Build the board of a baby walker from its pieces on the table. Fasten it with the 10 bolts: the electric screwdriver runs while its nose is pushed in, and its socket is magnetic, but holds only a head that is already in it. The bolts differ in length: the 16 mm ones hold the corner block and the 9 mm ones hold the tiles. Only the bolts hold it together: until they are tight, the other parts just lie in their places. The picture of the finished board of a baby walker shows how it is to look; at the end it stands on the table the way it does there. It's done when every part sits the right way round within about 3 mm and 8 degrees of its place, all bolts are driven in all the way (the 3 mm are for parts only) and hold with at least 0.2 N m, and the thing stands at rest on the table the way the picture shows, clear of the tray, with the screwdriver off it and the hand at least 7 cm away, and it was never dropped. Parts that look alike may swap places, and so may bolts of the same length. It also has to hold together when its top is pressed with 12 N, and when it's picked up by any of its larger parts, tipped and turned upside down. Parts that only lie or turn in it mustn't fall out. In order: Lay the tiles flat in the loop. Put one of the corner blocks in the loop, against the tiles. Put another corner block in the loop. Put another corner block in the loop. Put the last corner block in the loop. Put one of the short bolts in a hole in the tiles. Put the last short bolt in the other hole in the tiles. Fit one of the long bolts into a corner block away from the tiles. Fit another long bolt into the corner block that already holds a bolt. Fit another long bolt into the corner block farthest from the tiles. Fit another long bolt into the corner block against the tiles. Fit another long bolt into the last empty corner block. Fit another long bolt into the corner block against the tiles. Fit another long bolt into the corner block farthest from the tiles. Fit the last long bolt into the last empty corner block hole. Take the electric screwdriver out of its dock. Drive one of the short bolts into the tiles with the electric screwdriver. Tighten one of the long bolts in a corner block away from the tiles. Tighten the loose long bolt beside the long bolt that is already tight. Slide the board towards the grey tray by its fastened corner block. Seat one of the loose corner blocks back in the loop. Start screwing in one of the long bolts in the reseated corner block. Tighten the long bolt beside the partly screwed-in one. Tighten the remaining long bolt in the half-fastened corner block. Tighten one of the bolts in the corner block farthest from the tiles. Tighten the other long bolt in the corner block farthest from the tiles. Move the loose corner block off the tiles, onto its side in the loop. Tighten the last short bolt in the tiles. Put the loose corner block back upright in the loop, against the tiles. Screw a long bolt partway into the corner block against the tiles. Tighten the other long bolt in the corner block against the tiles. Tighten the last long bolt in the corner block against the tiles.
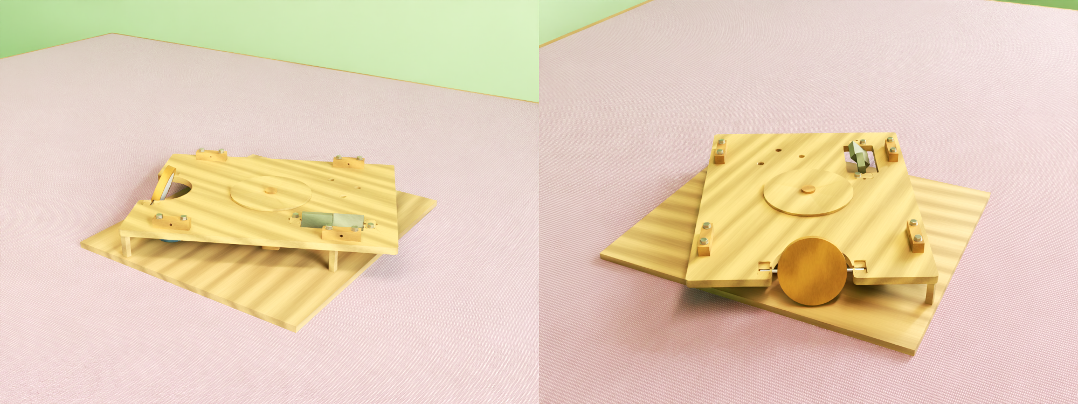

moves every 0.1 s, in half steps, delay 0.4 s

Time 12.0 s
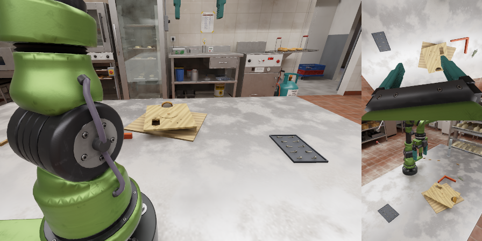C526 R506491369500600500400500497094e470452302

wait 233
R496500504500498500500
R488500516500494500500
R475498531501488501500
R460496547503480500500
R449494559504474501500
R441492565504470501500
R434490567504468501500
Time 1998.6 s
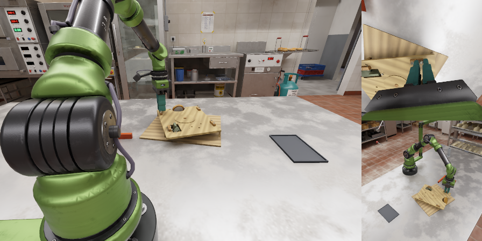C526 R474570416500600500459500591011e458477348

R497500503500422500500
R497500503500422500500
R497500500500422500500
R497500500500424500500
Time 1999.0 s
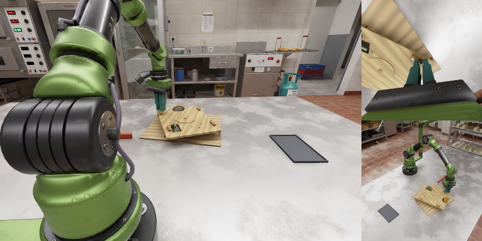C526 R473570416500600500416500555011e462477348

R496500499500424500500
R496502499500422500500
R497502497501422499500
R497500497501422499500
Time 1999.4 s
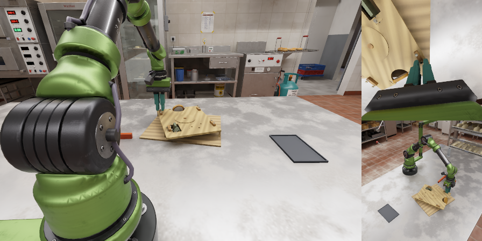C526 R472570417500600500400500500011e466477348

R496500499499422499500
R494500497499424499500
R497498497500424500500
R498498496500422500500
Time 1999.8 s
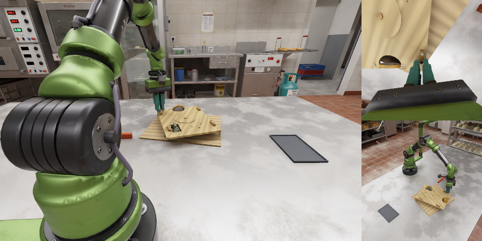C526 R471571416500600500416500446011e469477347

R498498496500422500500
R498500496500422500500
R501500496500422500500
R503502494500424500500
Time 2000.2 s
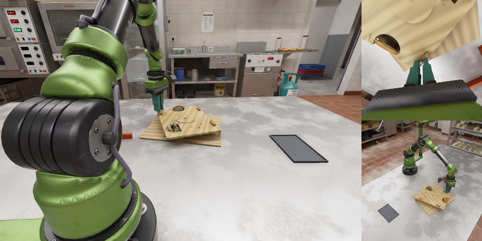C526 R470570416501600500458500409011e472477347

R503502494500424500500
R503500497500432500500
R501500499500448500500
R499500499500468500500
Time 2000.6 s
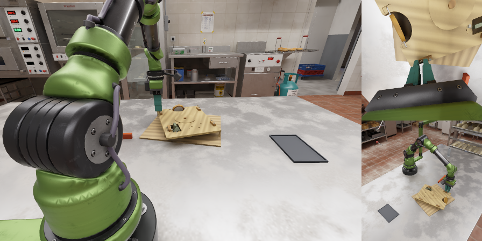C526 R470570415500600501508500400011e476476346

hold
hold
R500500500500500500500
hold
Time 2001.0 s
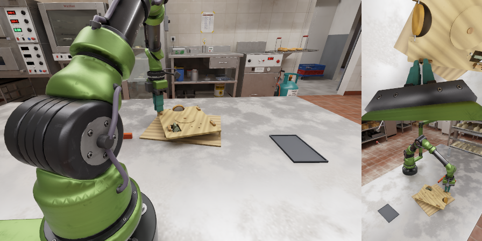C526 R471570414500600501559501419011e480477345

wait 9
R500500500499500499497
hold
R500500500500500500508
R501500501501500501497
hold
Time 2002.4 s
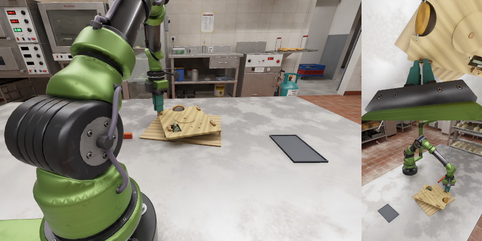C526 R471570414500600501564500423011e480477345

hold
R500500500500500500508
R500500500500500500508
R500500500500504500508
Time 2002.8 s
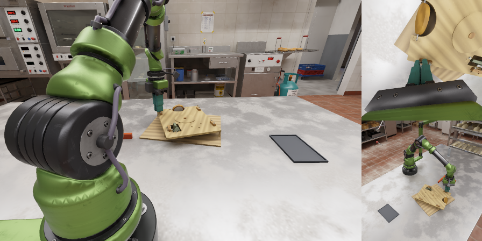C526 R471570414500600500564500423007e480477345

R500500500500518500500
R499500501500538500500
R499500501500558500500
R499500504500570500500
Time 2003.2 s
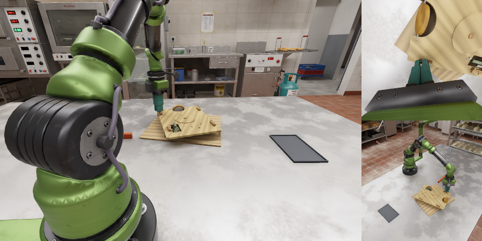C526 R471570414500600501564500423006e480477345

R499500504500576500500
R499502504500578500500
R499502504500578500500
R502502504500578500500
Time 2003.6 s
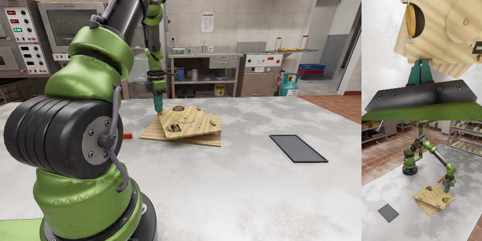C526 R470570415500600501536501407006e478476346

R502502504500578500500
R503502503500576500500
R503502503500576500500
R503500503500578500500
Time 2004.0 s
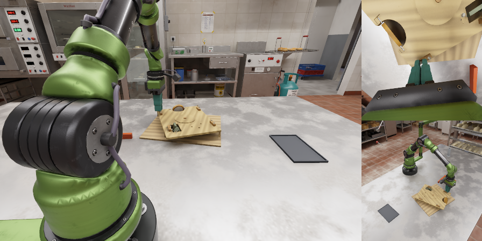C526 R470570416501600500480500402006e474476346

R503500503500578500500
R504500501500578500500
R504500501500578500500
R503500500500578500500
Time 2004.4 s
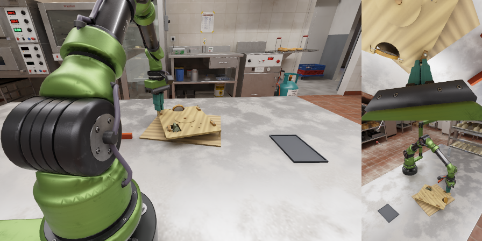C526 R471570416500600500430500429006e471477347

R503500500500576500500
R504500498500576500500
R503500497500578500500
R503500497500578500500
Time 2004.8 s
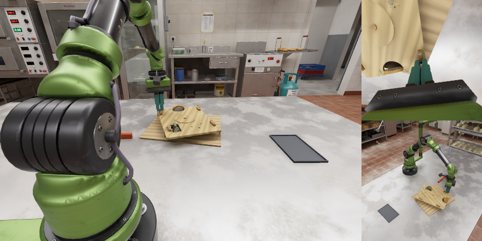C526 R472570417500600500402500479006e467477348

R504500496499578501500
R504500496499578501500
R504502496500576500500
R503502497500576500500
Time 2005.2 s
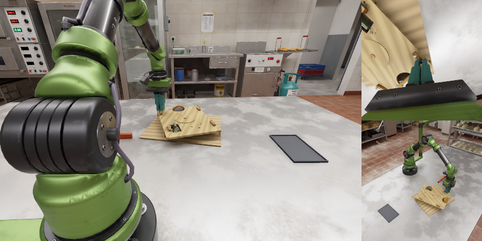C526 R473570417501600500406501535006e464477348

R503502497500578500500
R503502497500578500500
R501502496500578500500
R501502496500572500500
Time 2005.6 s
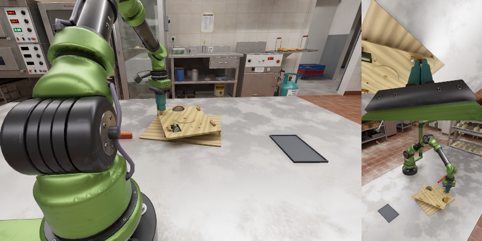C526 R473570416500600500440500580006e460477348

R501502496500558500500
R501502499500540500514
R501502499499520499505
hold
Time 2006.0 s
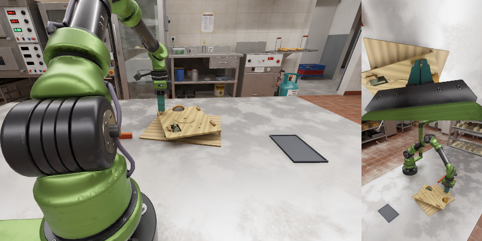C526 R473570415500600500493500600006e456478348

hold
R500502500501500499500
R499500499500500500497
hold
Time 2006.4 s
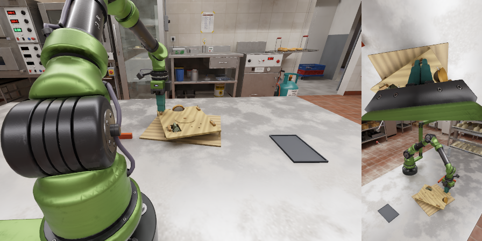C526 R473570415500600500518500598006e454478348

R499500499
hold
R500500500500500500497
hold
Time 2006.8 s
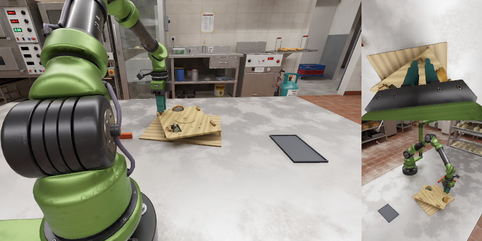C526 R474570415500600500518500598020e453478348

hold
hold
hold
R499498501500494500500
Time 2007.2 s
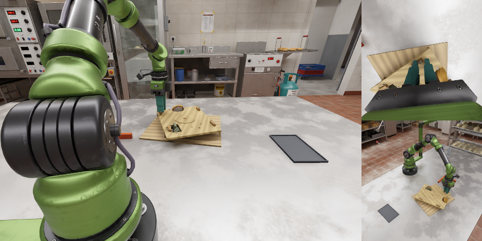C526 R474571415500600500518500598016e453478348

R499498501500480500500
R500498503500464500503
R502500504500444500500
R499500504500428500500
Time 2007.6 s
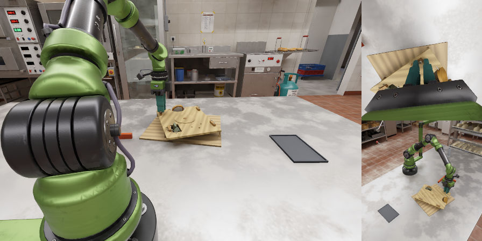C526 R474571415500600500518500598014e453478348

R499500504500422500497
R497500506500422500500
R499500504500424500500
R497500503500424500500
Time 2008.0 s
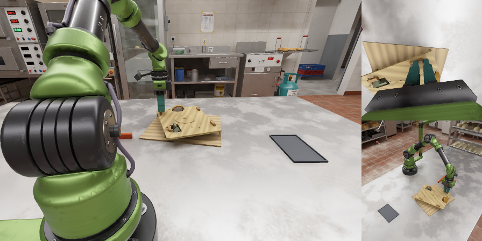C526 R474571415500600500485500599017e456478348

R496500502500422500500
R496500502500422500500
R496500502500422500500
R497500500500422500500
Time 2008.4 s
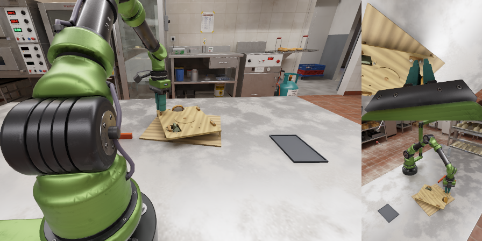C526 R473570416500600500434500575012e460477348

R497500500500424500500
R497500500500424500500
R497500500500422500500
R496500499500422500500
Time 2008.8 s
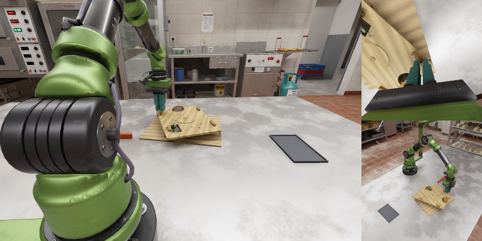C526 R472570416500600500404500527012e464477348

R496500499500422500500
R496500499500422500500
R497500497500424500500
R499500499500424500500
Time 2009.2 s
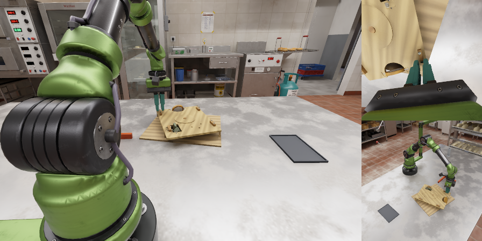C526 R472570416500600500404500471012e467477348

R501500499501422499500
R500500497501422499500
R501500496500422500500
R500500497500422500500
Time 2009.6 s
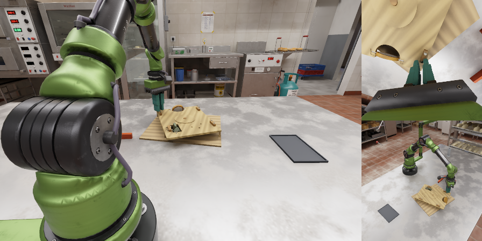C526 R471570416500600500435500424012e471477347

R501500496500422500500
R501500496500424500500
R501500496500424500500
R500500497500428500500
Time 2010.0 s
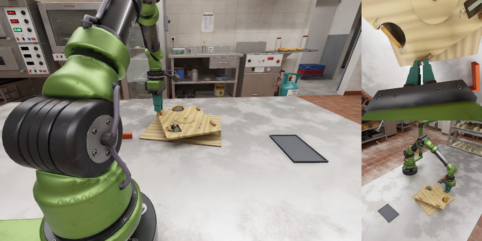C526 R471570415500600500488500401012e474477347

R500500497500440500500
R501500499500458500500
R501500499500480500500
R500500500
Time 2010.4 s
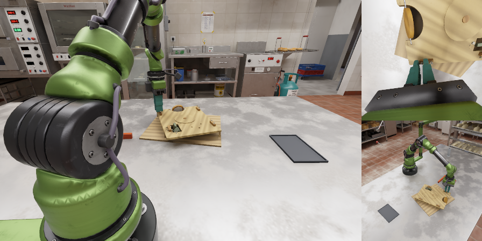C526 R471570414500600500543500410012e478477346

hold
hold
hold
hold
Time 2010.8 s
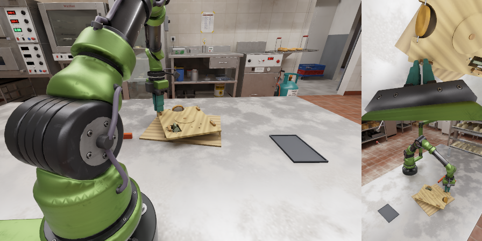C526 R471570414500600500564500423012e480477346

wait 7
R500500497
R500500497500500500497
R499500499500500500508
hold
R500500500
hold
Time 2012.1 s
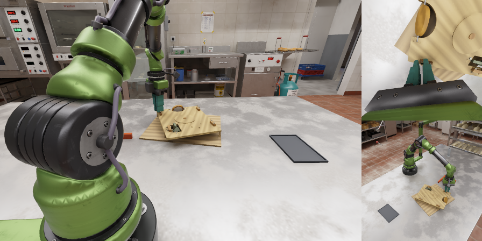C526 R471570414500600500564500423012e480477345

R500500500500500500497
hold
hold
hold
hold
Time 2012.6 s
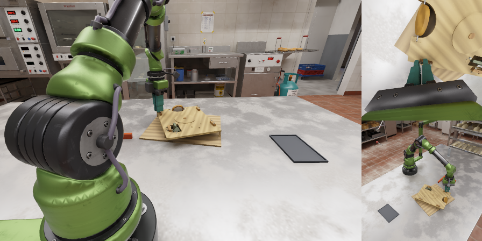C526 R471570414500600500564500423010e480477345

hold
hold
R500500500500504500500
R500500500500518500500
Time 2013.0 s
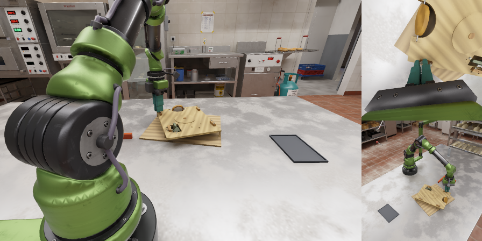C526 R471570414500600500564500423007e480477345

R499498501500538500500
R500498503500558500500
R500498503500570500500
R499498504501576499500
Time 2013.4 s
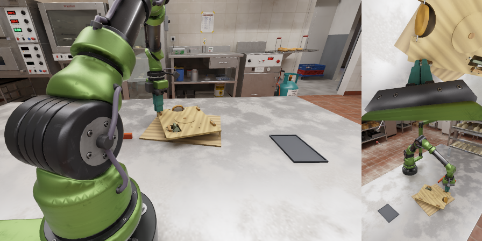C526 R471570414500600500563500422006e480477345

R499498504501578499500
R500498506500578500500
R500498506500578500500
R500498506500578500500
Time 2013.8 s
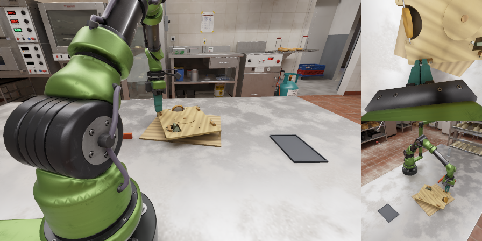C526 R470570414500600500529500404006e477476346

R500498503500578500500
R502500504501578501500
R502500504501576501500
R502500504500576500500
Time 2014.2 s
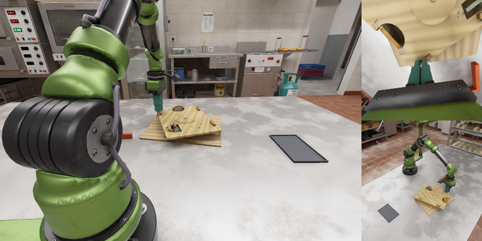C526 R471570415501600500472500404006e473476346

R502500504500578500500
R502500504500578500500
R503500503500578500500
R503500500501578501500
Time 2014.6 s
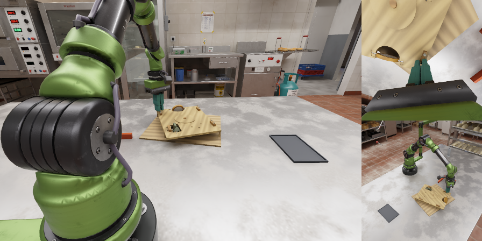C526 R471570416500600500425500434006e470476347

R504500498503576500500
R504500498500576500500
R504500498500578500500
R506500497500578500500
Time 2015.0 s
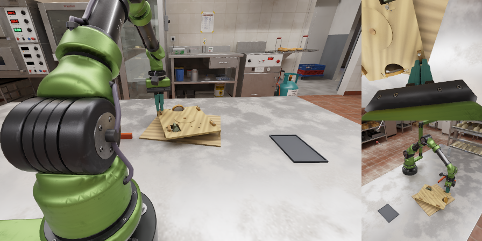C526 R472570416500600499401500486006e466477348

R506500497500578500500
R506500497500578500500
R506500497500578500500
R506500497500578500500
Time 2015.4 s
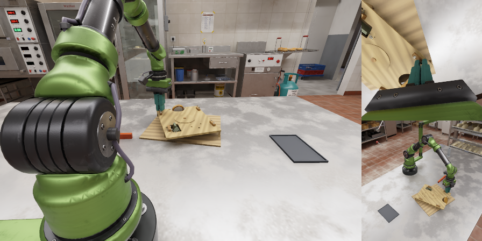C526 R472570416500600500409500541006e463477348

R504502496499576499500
R505502494499576499500
R505502494500572500500
R504500496500560500500
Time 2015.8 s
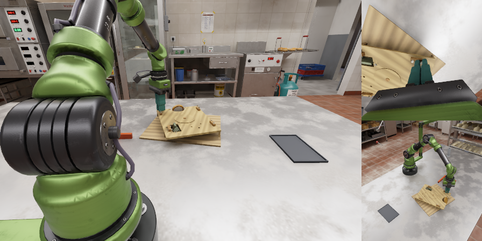C526 R473570416500600500446499584006e459477348

R503500497499542499505
R501500499499520499500
hold
hold
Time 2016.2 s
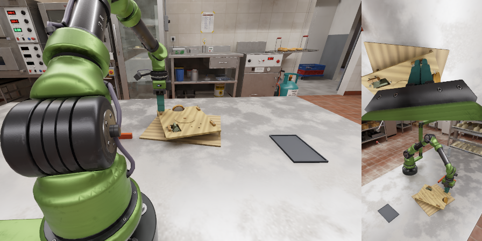C526 R473570415499600501499499600006e455477348

R500500500500494500500
R500500500500480500500
R500502503501464499500
R500502503501444499500
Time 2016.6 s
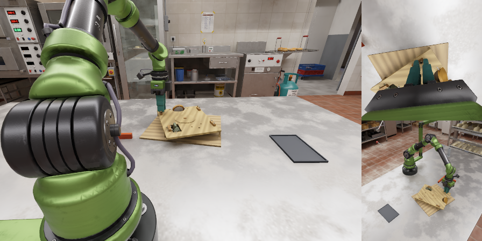C526 R474570415499600500518500598011e454478348

R499500501500428500500
R499500504499422499500
R496500504499422499500
R497500503500422500500
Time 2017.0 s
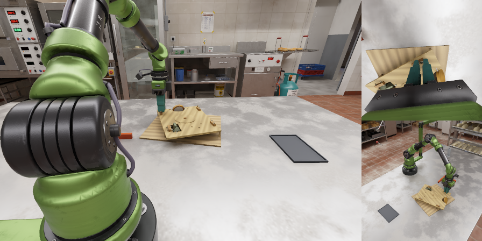C526 R474571415500600500504500600011e455478348

R497498503500422500500
R497500503500424500500
R496500502500424500500
R496500502500422500500
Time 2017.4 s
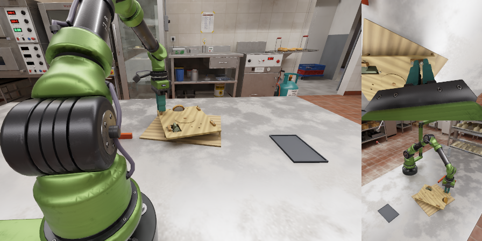C526 R473571415500600500458500591011e459477348

R496500502500422500500
R499498501500422500500
R497498500500422500500
R497500500499424499500
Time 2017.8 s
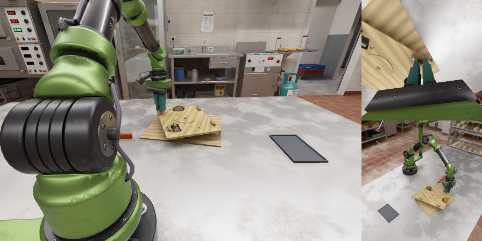C526 R473571416500600500412500547011e463477348

R496500499499424499500
R496500499500422500500
R497500497500422500500
R497500497500422500500
